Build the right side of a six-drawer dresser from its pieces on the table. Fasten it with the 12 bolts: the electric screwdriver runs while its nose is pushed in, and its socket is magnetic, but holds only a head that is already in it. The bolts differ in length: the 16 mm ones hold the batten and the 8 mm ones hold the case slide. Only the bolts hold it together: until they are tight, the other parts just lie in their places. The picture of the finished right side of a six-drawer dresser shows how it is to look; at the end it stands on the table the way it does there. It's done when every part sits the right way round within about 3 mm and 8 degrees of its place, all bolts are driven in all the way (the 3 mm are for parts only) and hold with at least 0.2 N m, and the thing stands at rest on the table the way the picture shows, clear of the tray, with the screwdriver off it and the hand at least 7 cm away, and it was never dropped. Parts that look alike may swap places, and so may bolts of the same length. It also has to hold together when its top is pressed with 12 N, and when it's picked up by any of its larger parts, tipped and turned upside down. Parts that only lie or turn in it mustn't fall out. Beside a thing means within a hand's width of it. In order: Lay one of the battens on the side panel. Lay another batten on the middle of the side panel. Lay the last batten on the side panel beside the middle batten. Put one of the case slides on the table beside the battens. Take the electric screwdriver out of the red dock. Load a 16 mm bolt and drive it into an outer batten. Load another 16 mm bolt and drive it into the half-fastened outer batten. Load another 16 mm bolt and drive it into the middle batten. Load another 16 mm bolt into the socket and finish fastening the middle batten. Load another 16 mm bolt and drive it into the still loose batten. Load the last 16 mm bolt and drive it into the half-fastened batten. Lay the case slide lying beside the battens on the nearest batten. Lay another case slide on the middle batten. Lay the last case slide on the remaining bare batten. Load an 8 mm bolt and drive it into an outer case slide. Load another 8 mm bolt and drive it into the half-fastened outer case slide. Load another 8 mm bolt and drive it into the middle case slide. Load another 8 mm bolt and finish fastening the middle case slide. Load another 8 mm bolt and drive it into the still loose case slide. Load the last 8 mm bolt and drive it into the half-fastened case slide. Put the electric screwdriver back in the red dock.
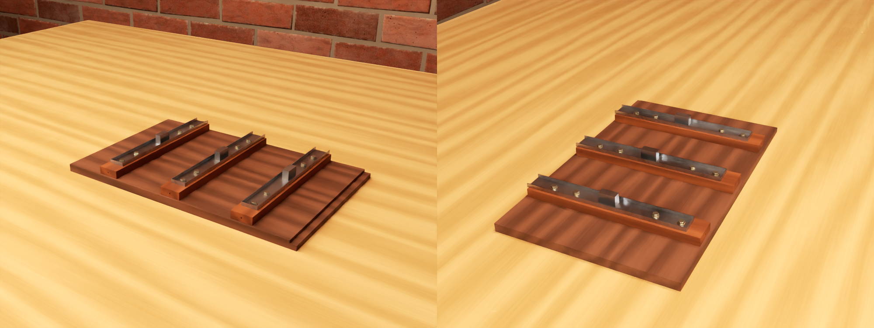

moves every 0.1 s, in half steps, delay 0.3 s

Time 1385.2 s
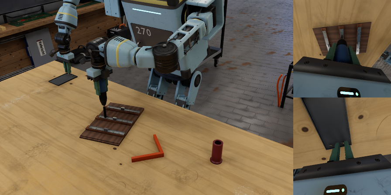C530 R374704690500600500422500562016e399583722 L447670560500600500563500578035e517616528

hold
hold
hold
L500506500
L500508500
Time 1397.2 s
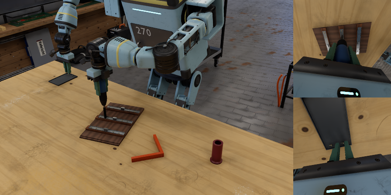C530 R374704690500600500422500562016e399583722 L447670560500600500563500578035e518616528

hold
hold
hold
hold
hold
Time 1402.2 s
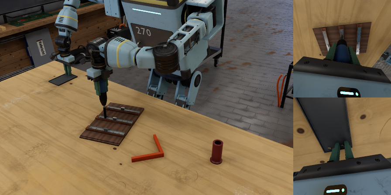C530 R374708690500600500422500562016e399588723 L447670560499600501563500578035e518616528

R500500500500500500496
R500500500500500500497
hold
hold
R500500500500500500497
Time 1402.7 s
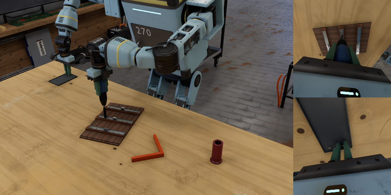C530 R374708690500600500422500562011e399588723 L447670560499600501563500578035e518616528

hold
hold
R500498500
R502494500
R502490500
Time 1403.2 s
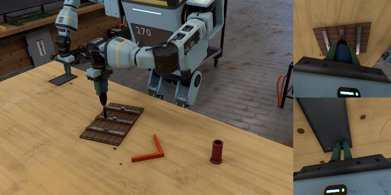C530 R374708690500600500422500562011e399588723 L447670560499600501563500578035e518616528

R500490500
R500492500
hold
R500500500
hold
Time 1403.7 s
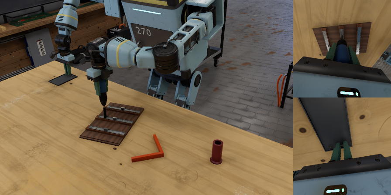C530 R374706690500600500422500562011e399586723 L447670560499600501563500578035e518616528

hold
hold
hold
hold
R498500498
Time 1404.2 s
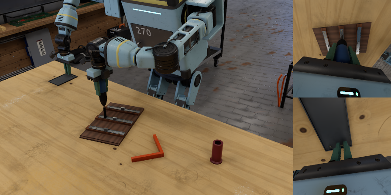C530 R374706690500600500422500562011e399585722 L447670560500600500563500578035e518616528

R496500496
R492502492
R490504490
R492506488498500500500
R492506490
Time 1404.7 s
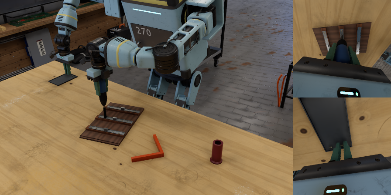C530 R373706690500600500422500562011e399586722 L447670560499600501563500578035e518616528

R494506494
R498506498
R500504500500500500505
R500502500
hold
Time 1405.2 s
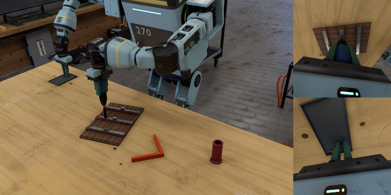C530 R371707687500600499422500562011e399589723 L447670560500600501563500578035e518616528

hold
hold
hold
hold
hold
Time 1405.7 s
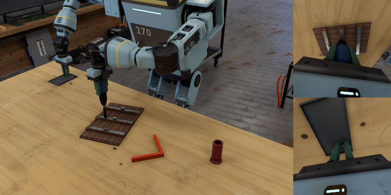C530 R371708687500600499422500562016e399590723 L447670560499600501563500578035e518616528

hold
hold
hold
hold
R500500500500500500503
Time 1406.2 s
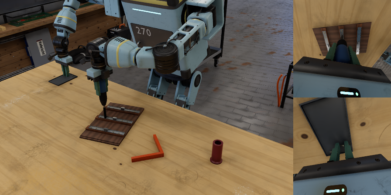C530 R371708687500600500422500562016e399590723 L447670560499600501563500578035e518616528

R500496500
R502492500500500500496
R508488500
R516486498
R526484494
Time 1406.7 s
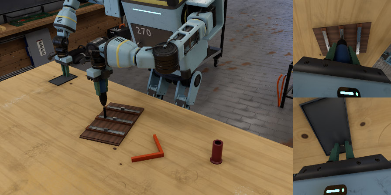C530 R371707687500600500422500562015e399589723 L447670560500600500563500578035e518616528

R532486490
R534492489
R532496490
R524498492
R514498494
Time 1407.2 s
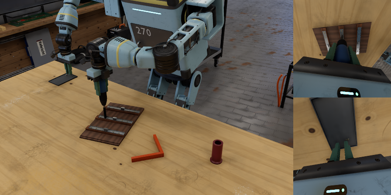C530 R378704685500600500422500562015e399584722 L447670560499600501563500578035e518616528

hold
R502500500
hold
hold
hold
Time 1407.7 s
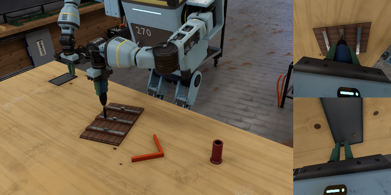C530 R382703684500600500422500562015e399583722 L447670560499600500563500578035e518616528

hold
hold
hold
hold
hold
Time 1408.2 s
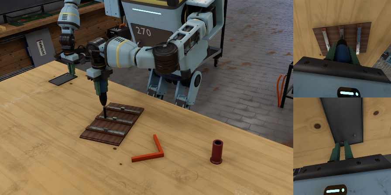C530 R382703684500600500422500562015e399583722 L447670560499600501563500578035e518616528

hold
hold
hold
hold
hold
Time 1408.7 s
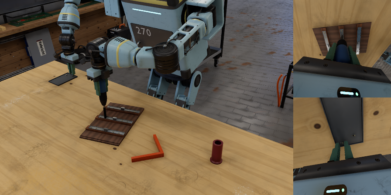C530 R382703684500600500422500562015e399583722 L447670560499600501563500578035e518616528

hold
hold
hold
hold
hold
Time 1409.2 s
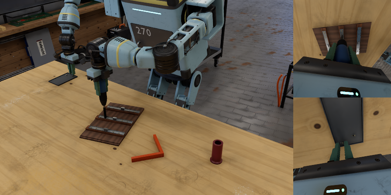C530 R382703684500600500422500562015e399583722 L447670560499600501563500578035e518616528

hold
hold
hold
hold
hold
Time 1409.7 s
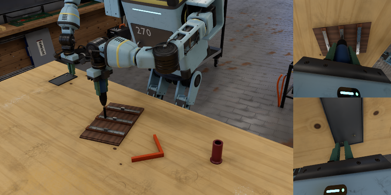C530 R382703684500600500422500562015e399583722 L447670560499600501563500578035e518616528

hold
hold
hold
hold
hold
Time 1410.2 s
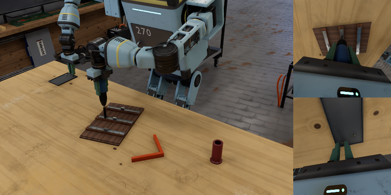C530 R382703684500600500422500562015e399583722 L447670560499600501563500578035e518616528

hold
hold
hold
hold
hold
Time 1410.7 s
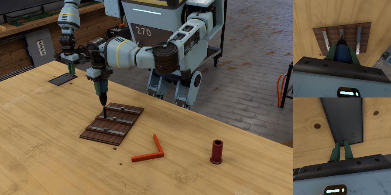C530 R382703684500600500422500562015e399583722 L447670560499600501563500578035e518616528

hold
hold
hold
hold
hold
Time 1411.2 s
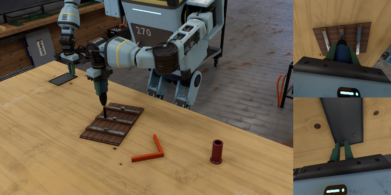C530 R382703684500600500422500562015e399583722 L447670560499600501563500578035e518616528

hold
hold
hold
hold
hold
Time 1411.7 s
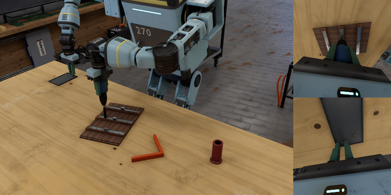C530 R382703684500600500422500562015e399583722 L447670560499600501563500578035e518616528

hold
hold
hold
hold
hold
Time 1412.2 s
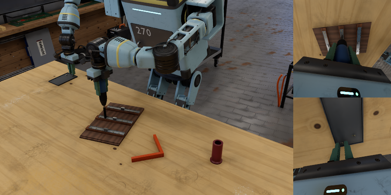C530 R382703684500600500422500562015e399583722 L447670560499600501563500578035e518616528

hold
hold
hold
hold
hold
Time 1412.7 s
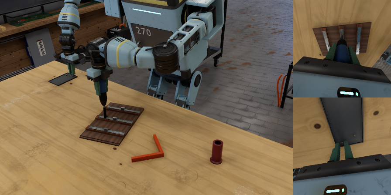C530 R382703684500600500422500562015e399583722 L447670560499600501563500578035e518616528

hold
hold
hold
hold
hold
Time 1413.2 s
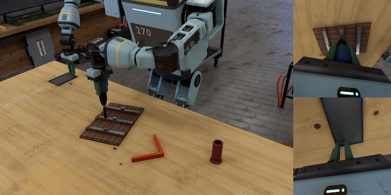C530 R382703684500600500422500562015e399583722 L447670560499600501563500578035e518616528

hold
hold
hold
hold
hold
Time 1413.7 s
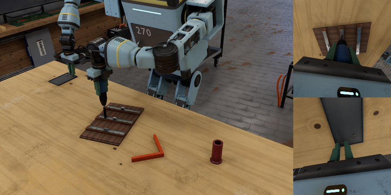C530 R382703684500600500422500562015e399583722 L447670560499600501563500578035e518616528

hold
hold
hold
hold
hold
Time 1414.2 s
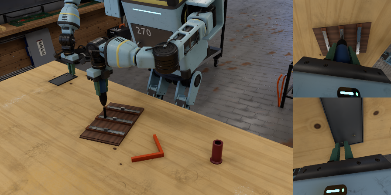C530 R382703684500600500422500562015e399583722 L447670560499600501563500578035e518616528

hold
hold
hold
hold
hold
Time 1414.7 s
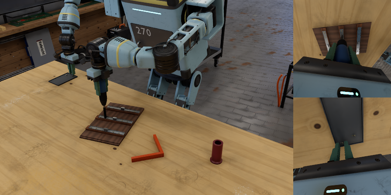C530 R382703684500600500422500562015e399583722 L447670560499600501563500578035e518616528

hold
hold
hold
hold
hold
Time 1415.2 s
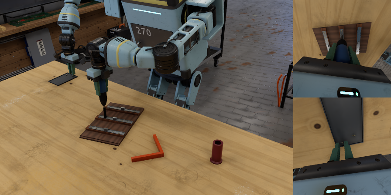C530 R382703684500600500422500562015e399583722 L447670560499600501563500578035e518616528

hold
hold
hold
hold
hold
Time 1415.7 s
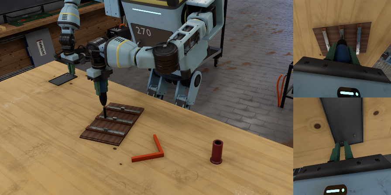C530 R382703684500600500422500562015e399583722 L447670560499600501563500578035e518616528

hold
hold
hold
hold
hold
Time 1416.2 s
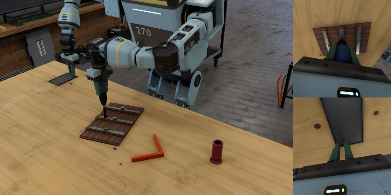C530 R382703684500600500422500562015e399583722 L447670560499600501563500578035e518616528

hold
hold
hold
hold
hold
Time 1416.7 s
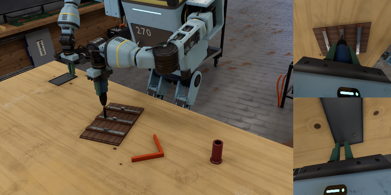C530 R382703684500600500422500562015e399583722 L447670560499600501563500578035e518616528

hold
hold
hold
hold
hold
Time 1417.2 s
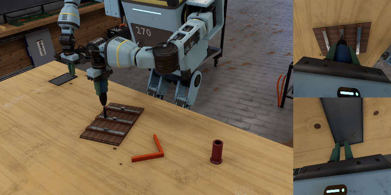C530 R382703684500600500422500562015e399583722 L447670560499600501563500578035e518616528

hold
hold
hold
hold
hold
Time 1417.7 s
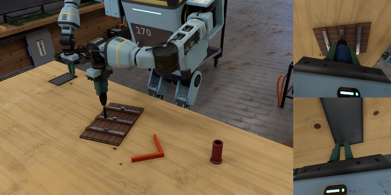C530 R382703684500600500422500562015e399583722 L447670560499600501563500578035e518616528

hold
hold
hold
hold
hold
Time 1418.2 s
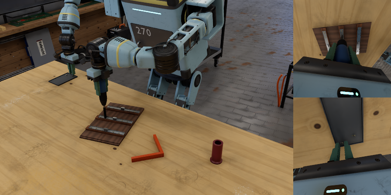C530 R382703684500600500422500562015e399583722 L447670560499600501563500578035e518616528

hold
hold
hold
hold
hold
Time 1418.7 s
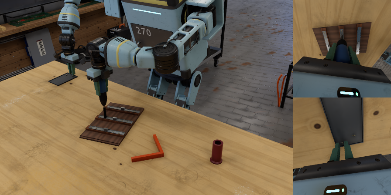C530 R382703684500600500422500562015e399583722 L447670560499600501563500578035e518616528

hold
hold
hold
hold
hold
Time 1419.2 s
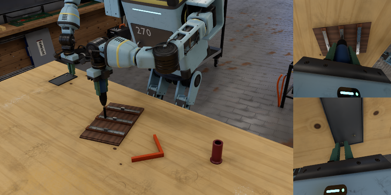C530 R382703684500600500422500562015e399583722 L447670560499600501563500578035e518616528

hold
hold
hold
hold
hold
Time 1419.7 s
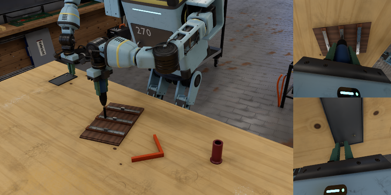C530 R382703684500600500422500562015e399583722 L447670560499600501563500578035e518616528

hold
hold
hold
hold
hold
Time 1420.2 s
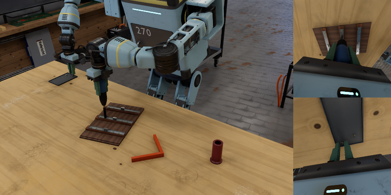C530 R382703684500600500422500562015e399583722 L447670560499600501563500578035e518616528

hold
hold
hold
hold
hold
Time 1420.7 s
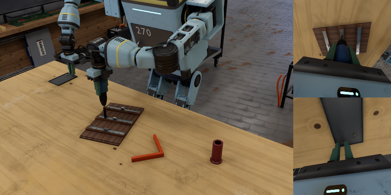C530 R382703684500600500422500562015e399583722 L447670560499600501563500578035e518616528

hold
hold
hold
hold
hold
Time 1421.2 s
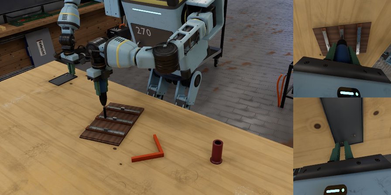C530 R382703684500600500422500562015e399583722 L447670560499600501563500578035e518616528

hold
hold
hold
hold
R500504500502500500500
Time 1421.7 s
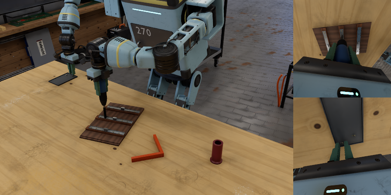C530 R382703684500600500422500562015e399583722 L447670560499600501563500578035e518616528

R500508498
R500508498
R498508498
R498508500
R500508500
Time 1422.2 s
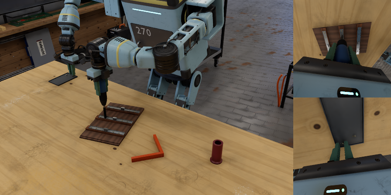C530 R382704684500600500422500562015e399585722 L447670560499600501563500578035e518616528

R500508500
R500508500
R500508500500498500500
hold
R502504500
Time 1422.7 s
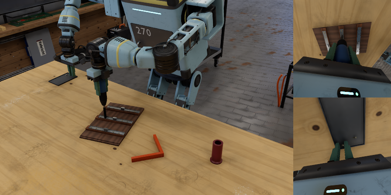C530 R382707684500600500422500562015e399587723 L447670560499600501563500578035e518616528

R502504500
R500506500
R498506500
R500504500
R500500500
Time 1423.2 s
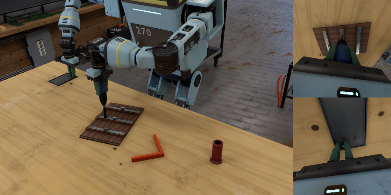C530 R382708683500600500421500561015e399589723 L447670560499600501563500578035e518616528

hold
hold
hold
hold
hold
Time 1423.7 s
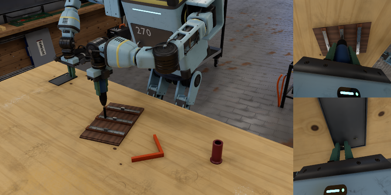C530 R382708683500600500421500561015e399589723 L447670560500600501563500578035e518616528

R500500500500500500496
hold
hold
R500500500500500500497
hold
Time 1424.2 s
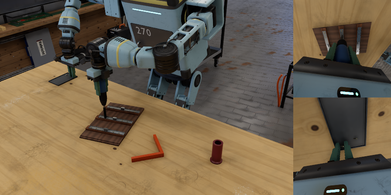C530 R382708683500600500421500561011e399589723 L447670560499600501563500578035e518616528

hold
hold
hold
R500498500
R500496500
